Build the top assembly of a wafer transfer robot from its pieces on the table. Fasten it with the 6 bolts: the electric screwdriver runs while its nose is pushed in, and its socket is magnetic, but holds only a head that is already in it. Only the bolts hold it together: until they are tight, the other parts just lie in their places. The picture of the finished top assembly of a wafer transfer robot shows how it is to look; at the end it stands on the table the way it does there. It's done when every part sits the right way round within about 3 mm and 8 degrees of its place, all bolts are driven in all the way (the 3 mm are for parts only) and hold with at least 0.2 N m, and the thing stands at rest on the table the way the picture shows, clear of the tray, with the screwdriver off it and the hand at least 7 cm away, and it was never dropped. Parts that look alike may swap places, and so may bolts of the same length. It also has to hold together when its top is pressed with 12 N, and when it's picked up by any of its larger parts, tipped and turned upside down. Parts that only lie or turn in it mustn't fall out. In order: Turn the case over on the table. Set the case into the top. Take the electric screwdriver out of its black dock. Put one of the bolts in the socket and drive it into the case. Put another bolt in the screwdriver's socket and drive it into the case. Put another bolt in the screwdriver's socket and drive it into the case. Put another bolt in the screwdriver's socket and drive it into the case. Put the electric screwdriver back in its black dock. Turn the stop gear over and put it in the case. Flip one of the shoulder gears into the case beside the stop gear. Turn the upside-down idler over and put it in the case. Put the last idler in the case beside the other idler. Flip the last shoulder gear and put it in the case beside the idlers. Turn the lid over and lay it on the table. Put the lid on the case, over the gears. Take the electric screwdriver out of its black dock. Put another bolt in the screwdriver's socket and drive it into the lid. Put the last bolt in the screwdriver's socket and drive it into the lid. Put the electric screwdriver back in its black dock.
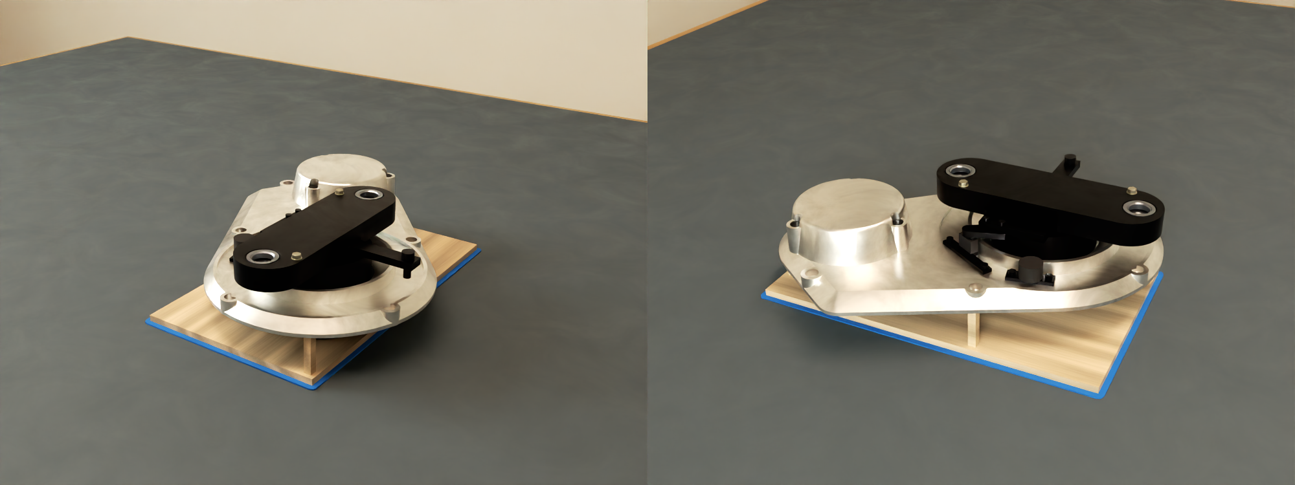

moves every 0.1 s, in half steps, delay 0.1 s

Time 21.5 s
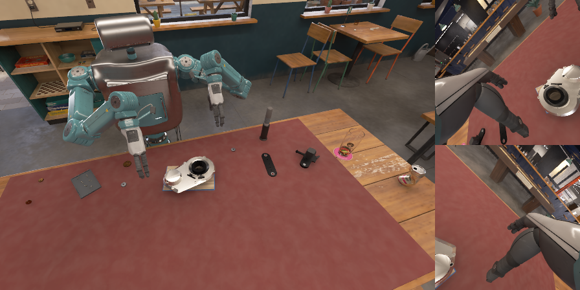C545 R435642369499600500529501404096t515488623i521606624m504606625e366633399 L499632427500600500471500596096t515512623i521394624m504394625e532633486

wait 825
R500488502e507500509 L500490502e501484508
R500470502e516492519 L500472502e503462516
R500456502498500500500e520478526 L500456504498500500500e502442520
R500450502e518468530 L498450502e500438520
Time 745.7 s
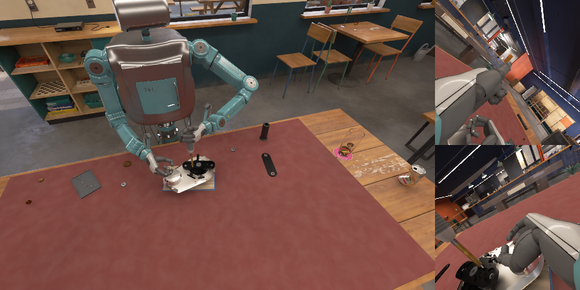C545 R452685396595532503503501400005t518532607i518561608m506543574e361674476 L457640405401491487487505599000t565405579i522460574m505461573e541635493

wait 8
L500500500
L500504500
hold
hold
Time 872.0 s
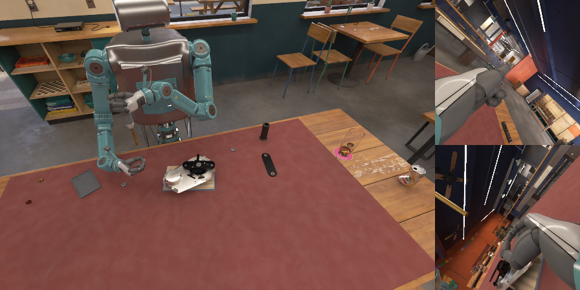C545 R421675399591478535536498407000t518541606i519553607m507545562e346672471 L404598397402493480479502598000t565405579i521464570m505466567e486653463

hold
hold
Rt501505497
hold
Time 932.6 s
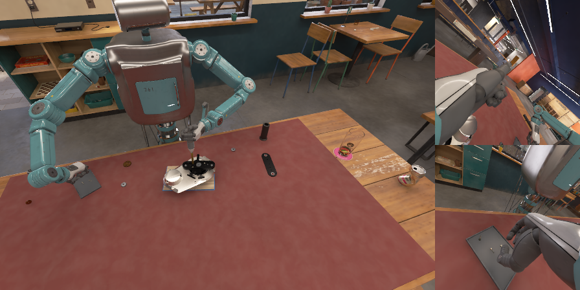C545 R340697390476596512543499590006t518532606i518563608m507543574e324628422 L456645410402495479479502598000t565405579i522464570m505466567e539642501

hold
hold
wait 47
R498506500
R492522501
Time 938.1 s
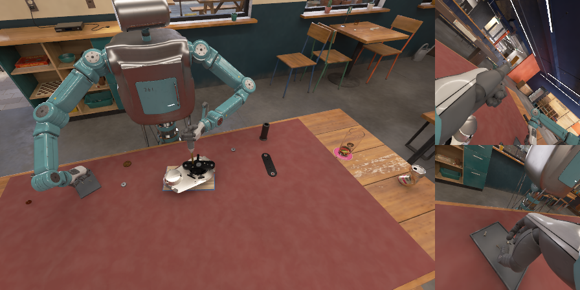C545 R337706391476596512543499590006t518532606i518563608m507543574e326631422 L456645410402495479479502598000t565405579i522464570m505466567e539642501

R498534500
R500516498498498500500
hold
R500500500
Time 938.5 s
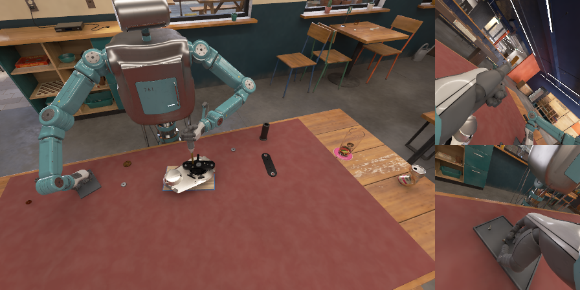C545 R337712391476596512542499591006t518532606i518563608m507543574e330634422 L456645410402495479479501598000t565405579i522464570m505466567e539642501

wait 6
R500502500
hold
R500504500
R500504500
R500506500
Rt499499501
Rt499500500
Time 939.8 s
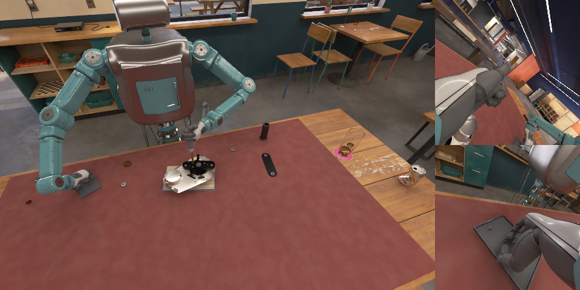C545 R337712391476597511542500591006t518532606i518563607m507543574e330634422 L456645410402495479479502598000t565405579i522464570m505466567e539642501

R500504500t500502499i500498499m500500499
Rt500505498i501496498m500500497
Rt500506498i501495498
Rt500505499m500500497
Ri500497500m500500497
R500500500t500502500i500498500m500500497
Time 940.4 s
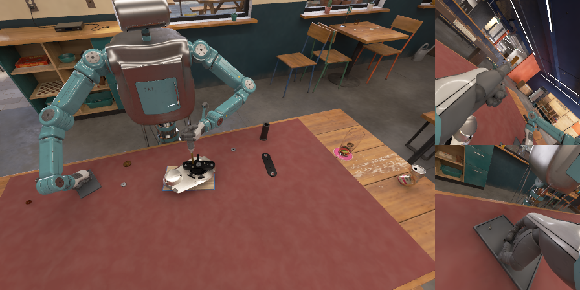C545 R337712391476597511542500591000t518537604i519558605m507543570e330635422 L456645410402495479479502598000t565405579i522464570m505466567e539642501

Ri500498500m500500497
Rt500502500i500498500m500500497
Rt500502500i500498500m500500497
Rt500502500i500498500m500500497
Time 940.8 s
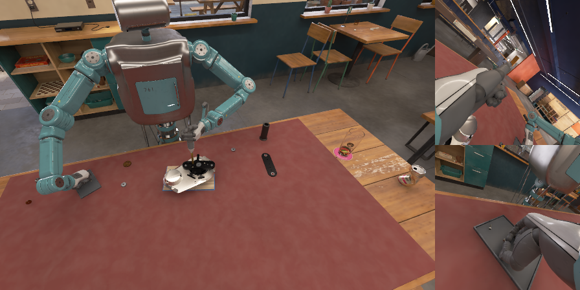C545 R337712392476597511542500591000t518539604i519556606m507543567e330635422 L456645410402495479479501598000t565405579i522464570m505466567e539642501

Rt499496502i499503502m499500508
hold
Rt499495502i499504502
Rt499497502i499503502m500500502
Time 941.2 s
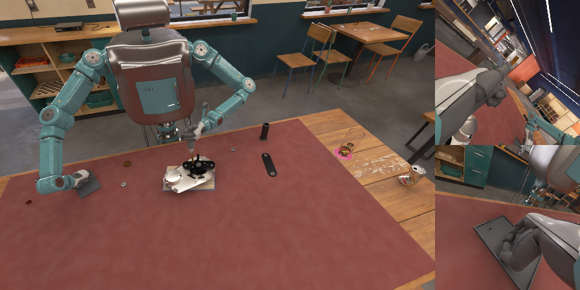C545 R337712392476597511542500591000t518537605i519557607m506543573e330634422 L456645410402495479479502598000t565405579i522464570m505466567e539642501

Rt500497502m500501501
Rt500497502
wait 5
Rt500500501i500499500
Rt500503499i500497499m500500499
Rt500505498i501495498m500500497
Ri501495497
R500504500t501504498i501496498m500500497
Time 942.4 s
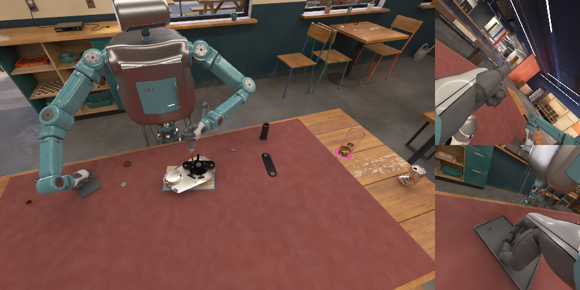C545 R337712391476597511542500591000t518538605i519556607m506544573e330634422 L456645410402495479479502598000t565405579i522464570m505466567e539642501

Rm500500497
Rm500500497
R500504500t500502500i500497500m500500497
Rm500500497
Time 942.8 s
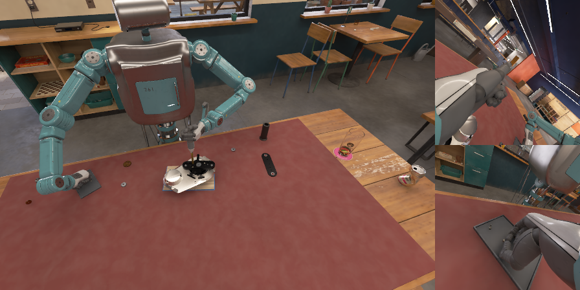C545 R337712392476597511542500591000t518540604i519554606m506544569e330635422 L456645410402495479479502598000t565405579i522464570m505466567e539642501

Rm500500497
Rt500504499m500500497
Ri501497499m500500497
R500504498m500501498
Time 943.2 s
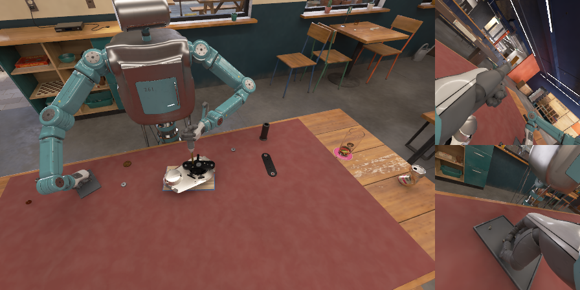C545 R337712392476597511542500591000t518540605i519553606m506544565e330635422 L456645410402495479479502598000t565405579i522464570m505466567e539642501

hold
Ri500496498m500501499
hold
hold
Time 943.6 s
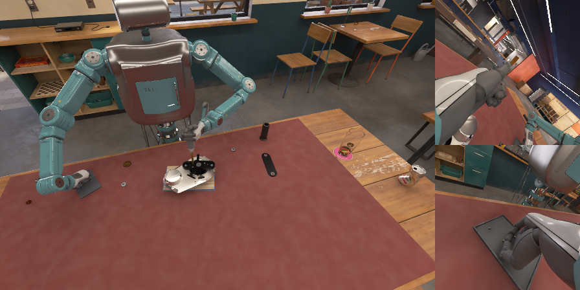C545 R337712391476597511542500591000t518541605i520554607m506545563e330635422 L456645410402495479479502598000t565405579i522464570m505466567e539642501

Re508534519
hold
hold
hold
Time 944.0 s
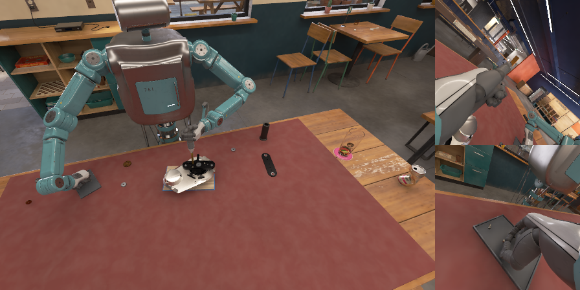C545 R337712391477597511542500591000t518541605i519554607m506545563e331638424 L456645410402495479479502598000t565405579i522464570m505466567e539642501

hold
R498500502
R498496502
R500488500
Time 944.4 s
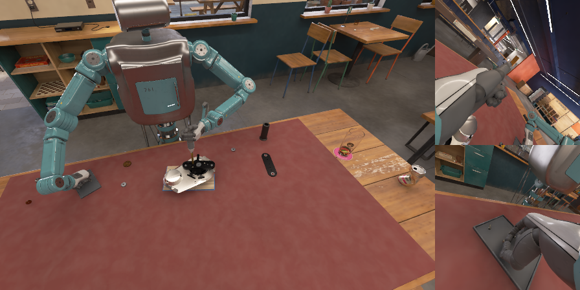C545 R337712392476597511542500591000t518541605i519554607m506545563e331639424 L456645410402495479479502598000t565405579i522464570m505466567e539642501

R502480498
R500476500
R500474500
R502480500
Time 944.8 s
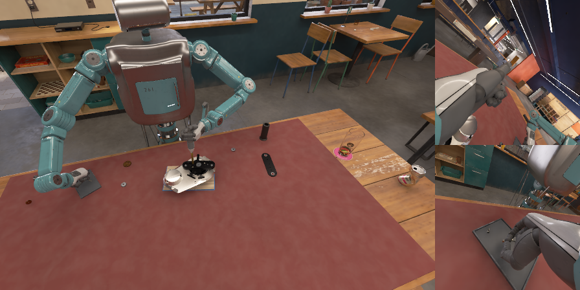C545 R337708392476597511542500591000t518541605i519554607m506545563e329638425 L456645410402495479479502598000t565405579i522464570m505466567e539642501

hold
hold
hold
hold
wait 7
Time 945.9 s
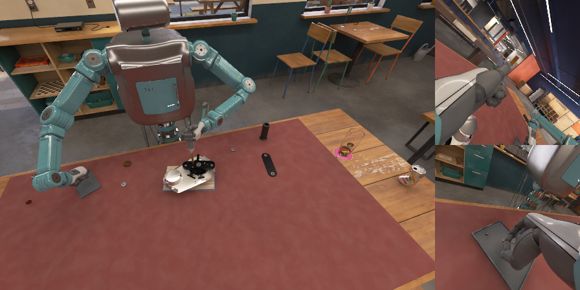C545 R337706392476597511542500591000t518541605i519554607m506545563e327637425 L456645410402495479479502598000t565405579i522464570m505466567e539642501

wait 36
Rt500503499
hold
hold
R504494500500502500500 L500504500
R510484499500508498500 L502502500
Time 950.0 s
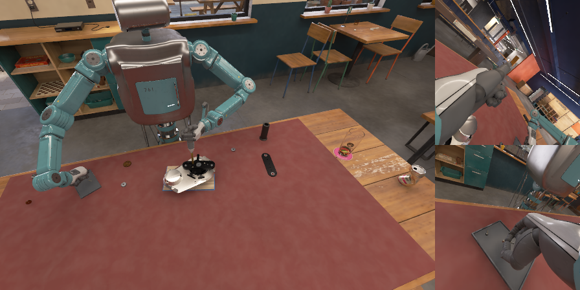C545 R337706392476597511542500591000t518541605i519554607m506545563e327637425 L456645410402495479479501598000t565405579i522464570m505466567e539642501

R516478499501516494500e488486499 L502496500
R522478500503524492500 L500490500
R526478500505530490500 L498484500
R532480503505534488500 L496474500
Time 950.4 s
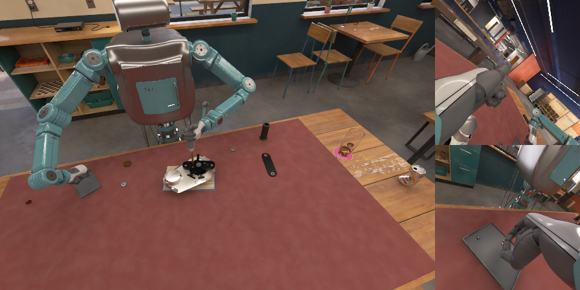C545 R341701392482597515554497584000t518541605i519554607m506545563e325635426 L456643410402494479479501598000t565405579i521464570m505466567e539642502

R534482503505534488500 L492474499i501498494
R534482501505536488500 L488472499
R534482501507536489500 L484470497
R538482501511534489500t499504499i501495497 L478468494
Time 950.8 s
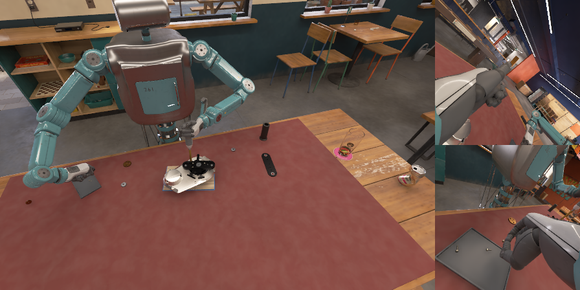C545 R349697392495597522573489567000t518541605i519554607m506545563e323635428 L455638410402493479479501598000t565405579i522464570m505466567e538643502

R540484501515534489500 L476468494
R538484501517534489500 L476468494
R536486501517532489500 L474470494
R538488503519532490500t500503498e497506508 L471470491
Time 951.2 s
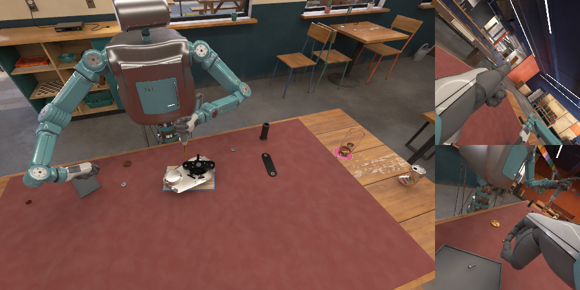C545 R358694393508594532586477546000t517541606i519554607m506545563e323637429 L450631408402493479479501598000t565405579i522464570m505466567e534648500

R538488501519532490500i501494496 L469472491
R536488501519530490500 L468472493
R538488501521530488500 L468472495
R538488503521530488500 L468472495
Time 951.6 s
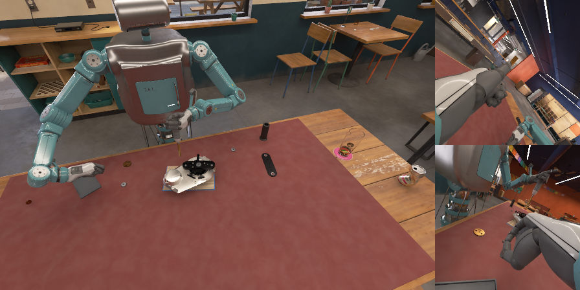C545 R366691393523588541592466521000t517541606i519553607m506545563e322639431 L443625407402493479479501598000t565405579i522465569m505466566e526654495

R538488503523528490500 L468474493
R536488501525528490500 L467476491500500498500i500498494
R538490501525526490500 L467476489
R538490501527524488500 L469474491
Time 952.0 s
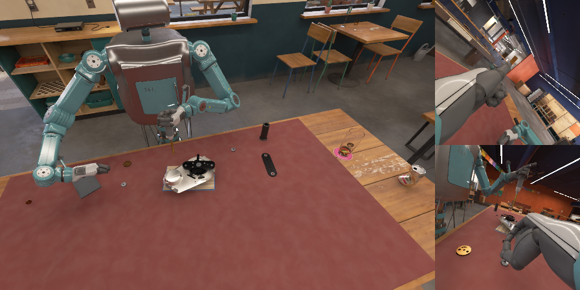C545 R375688394539578550591458495000t517541606i519553607m506545563e322642434 L436620405402494480480501598000t565405579i522465569m505466566e519658490

R538492501529524488500 L469472491
R538492503529524488500 L469474491
R538494503527524488500 L469476491502500498500
R538492503527524488500 L469476491
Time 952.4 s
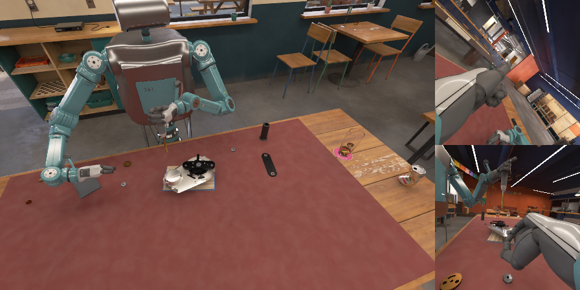C545 R384685395554563556584454471000t517541606i519553607m506545563e323646437 L429615403402494480479500598000t565405579i522465569m505466566e511659484

R538490503527524490500 L467476491
R538490503529524490500 L467476491
R538490503529522488500 L466474493
R538492505529520486500 L466474493
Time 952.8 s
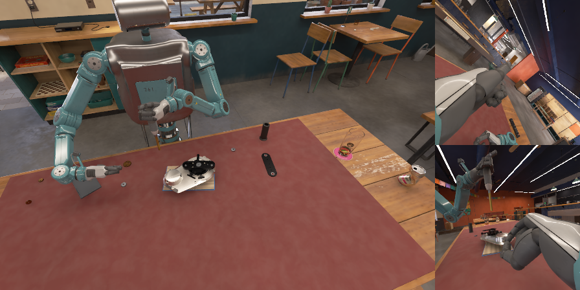C545 R392683395567547557574457448000t517541606i519553607m506545563e323650442 L422609401402494480480500598000t565405579i522465569m505466566e504659477

R538494505529518486500 L466474493e468492469
R538494505531518485500 L465476491e475486468
R542492506531518485500 L465478491e485480467
R542494506531516487500 L467478491e485478469
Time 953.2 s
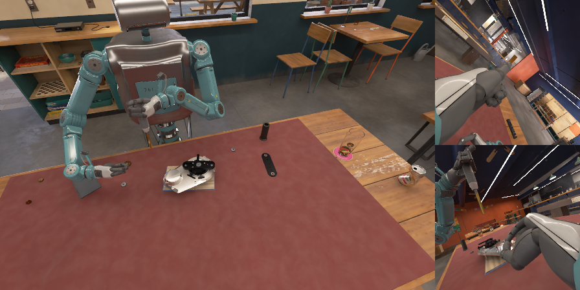C545 R401680396579526556562464430000t517541606i519553607m506545563e325655447 L415605399402494480480500598000t565405579i522465569m505466566e497658471

R542494508531516487500t501504498e520528530 L468478493
R542494506531516485500e527534538 L473480492
R540494505531516485500 L476484494
R540494507531516485500 L480486496
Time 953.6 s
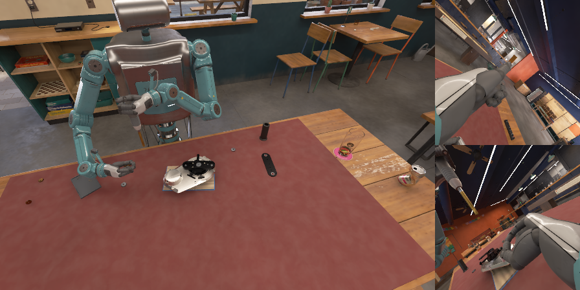C545 R410678397586505550550476416000t517541606i519553607m506545563e329660453 L409600398402494480480500598000t565405579i522465569m505466566e492654465

R539494509529516486500e523526542 L482488496
R535496509527514488500e528528545 L484490497
R529496509523512490500 L488492497
R524496506517510491500 L490494497
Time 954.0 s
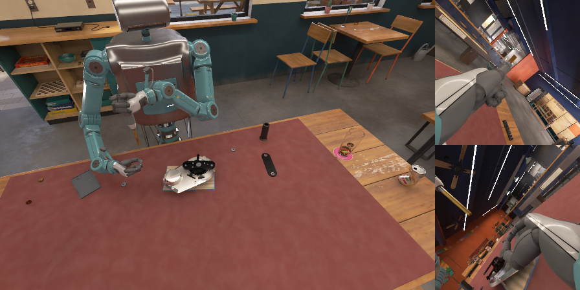C545 R418676399591487540539491408000t517541606i519553607m506545563e334666462 L405598397402494480480500598000t565405579i522465569m505466566e488653463

R514496503510506495500 L492496497
R506500501
hold
R500500500
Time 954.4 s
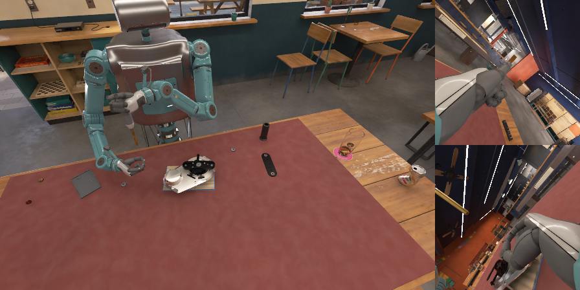C545 R421676399592482535535496407000t517541606i519553607m506545563e336668465 L404598396402494480480500598000t565405579i522465569m505466566e487652462

hold
hold
hold
hold
hold
Lm501497493
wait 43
Rt501504499
hold
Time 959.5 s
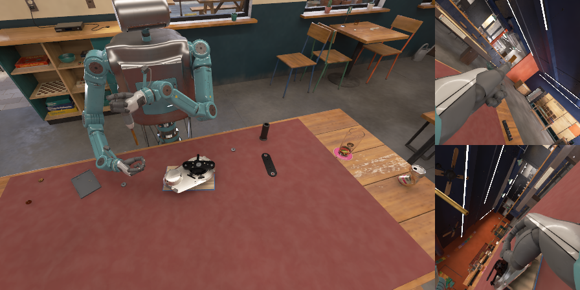C545 R421676399592482536535496407000t517541606i519553607m506545563e336668465 L404598396402494480480500598000t565405579i522465569m505467566e487653462

hold
hold
hold
hold
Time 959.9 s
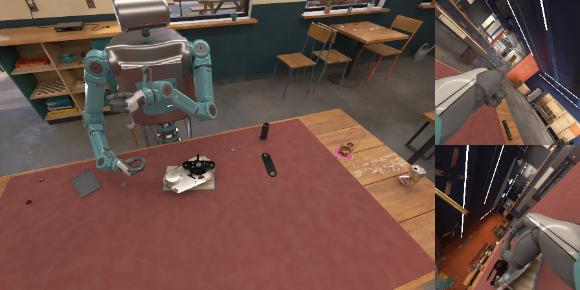C545 R421676399592482536535496407000t518541606i519553607m506545563e336668465 L404598396402494480480500598000t565405579i522465569m505467566e487653462

hold
hold
hold
hold
hold
hold
hold
hold
hold
hold
Rt500504498
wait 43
R500500500500504500500i501495497 L500504500502498498500
R500500502500510500500 L500520500502496498500
R500500504500518500500 L500538498500494498500
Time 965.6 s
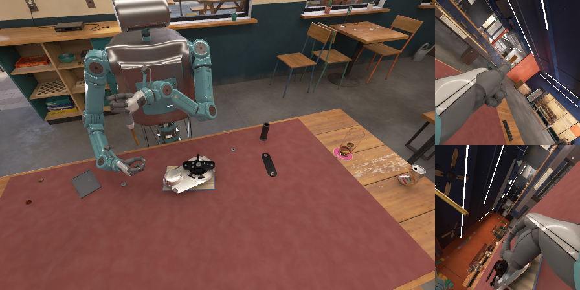C545 R421676399592482534534496406000t518541606i519553607m506545563e336668465 L404598396402495479479499598000t565405579i522465569m505467566e486653462

R500500504500524500500 L500556496500492498500e499530536
R502500502500528500500 L501566494500490498500
R500500502500530500500 L500568496500490498500
R500500502500528500500 L500560498502492498500
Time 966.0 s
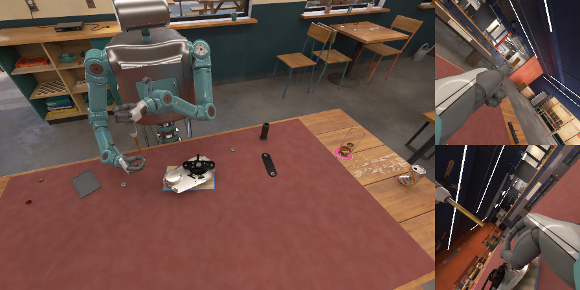C545 R421676399597482517516496401000t518541606i519553607m506545563e338669474 L404611395404495473473499596000t565405579i522465569m505467566e485659469

R500500502500522500500 L500544498502494500500
R500500502500514500500 L500526500500496500500
L498512500
hold
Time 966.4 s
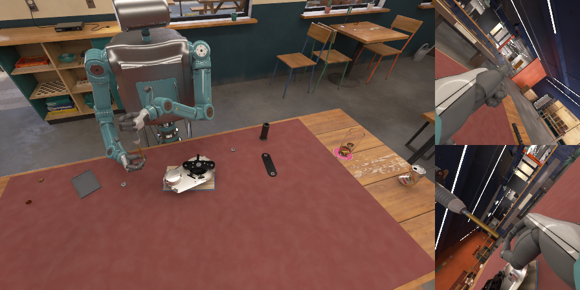C545 R421676399598483503503496400000t518541606i519553607m506545563e342671483 L404619395405495469469499595000t565405579i522465569m505467566e483664476

hold
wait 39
Rt499504497
hold
hold
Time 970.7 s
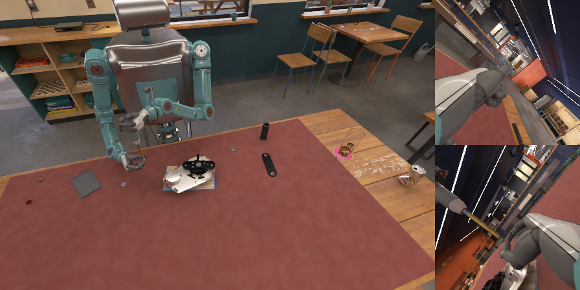C545 R421676399598482503503496400000t518541606i519553607m506545563e342671483 L404619394405495469469499595000t565405579i522465569m505467566e483664476

Rt500504498
hold
hold
hold
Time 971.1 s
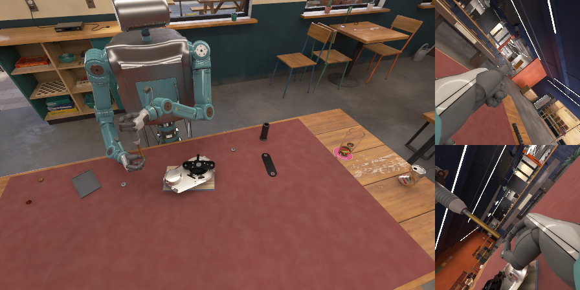C545 R421676399598482503503496400000t517541606i519553607m506545563e342671483 L404619394405495469469499595000t565405579i522465569m505467566e483664476

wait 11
Rt501504498
hold
hold
hold
hold
R498496500
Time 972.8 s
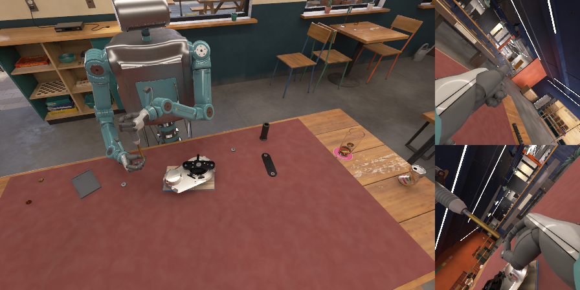C545 R421676399598482503503496400000t517541606i519553607m506545563e342671483 L404619394405495469469499595000t565405579i522465569m505467566e483664476

R496490500
R496488500
R498492500
hold
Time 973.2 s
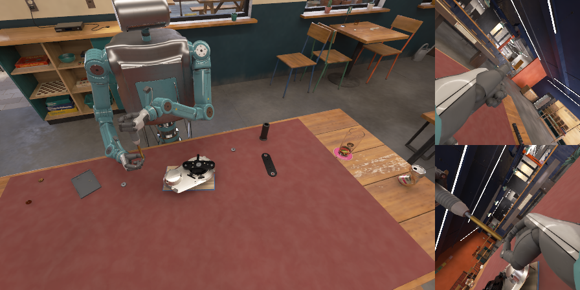C545 R420674399598482503503496400000t517541606i519553607m506545563e341671483 L404619395405495469469499595000t565405579i522465569m505467566e483664476

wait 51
Rt502504498
hold
hold
Rt501504498
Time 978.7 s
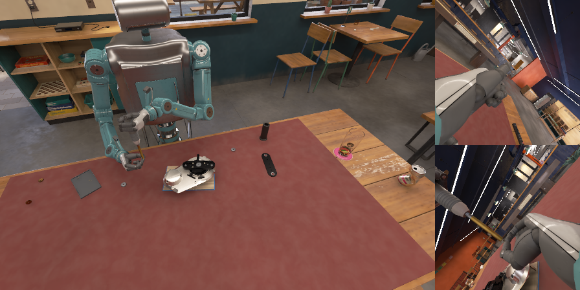C545 R420674399598482503503496400000t518541606i519553607m506545563e341671483 L404619394405495469469499595000t565405579i522465569m505467566e483664476

hold
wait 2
R500498500
R500496500t500504498
R498494500
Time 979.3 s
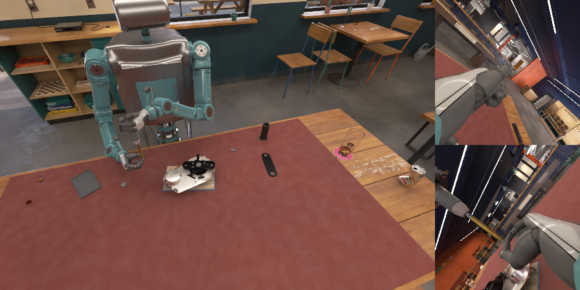C545 R420673399598482503503496400000t518540606i519553607m506545563e341671483 L404619394405495469469499595000t565405579i522465569m505467566e483664476

R498494500
R500494500
hold
R500496500
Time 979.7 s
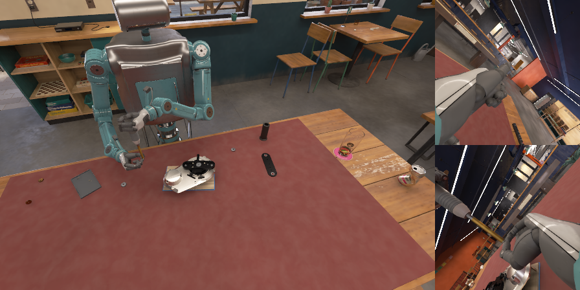C545 R420672399598482503503496400000t518540606i519553607m506545563e340670483 L404619394405495469469499595000t565405579i522465569m505467566e483664476

hold
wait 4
Li500498494
hold
hold
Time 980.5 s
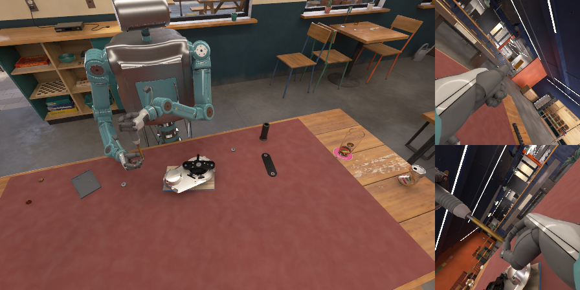C545 R420672398598482503503496400000t518540606i519553607m506545563e340670483 L404619394405495469469499595000t565405579i522465569m505467566e483664476

hold
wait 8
R502498500500494500500
R502498498500480500500
R500500496500472500500
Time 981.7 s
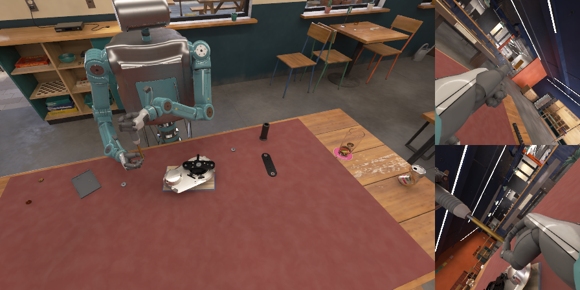C545 R420672399598482505504496400000t518540606i519553607m506545563e339670482 L404619395405495469469499595000t565405579i521465568m505467566e483664476

R498500498500474500500
R500500500500482502500
R500498502500494502500
R498498500500506500500
